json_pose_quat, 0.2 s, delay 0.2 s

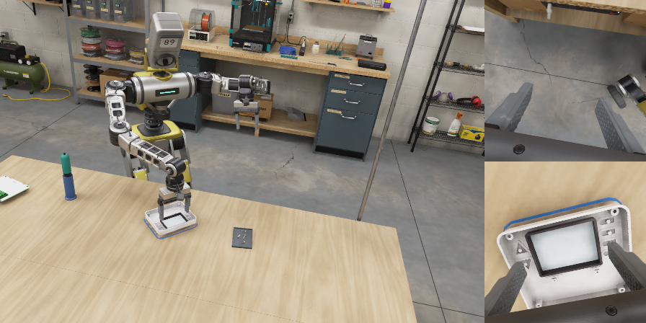R 594 -176 62, 0 -1 -100, 5 -100 1, 100. L 380 281 265, 21 0 -98, -72 -67 -16, 77. Base. Camera 1761 -701 1036, -71 50 -49, 53 84 9
{"right": {"position": [0.594, -0.176, 0.062], "rotation": [0.004, 1.000, 0.026, -0.001], "gripper": 0.100}, "left": {"position": [0.380, 0.281, 0.265], "rotation": [0.044, -0.909, 0.404, -0.098], "gripper": 0.077}, "base": [0.000, 0.000, 0.000]}

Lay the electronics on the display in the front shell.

{"right": {"position": [0.594, -0.176, 0.065]}}
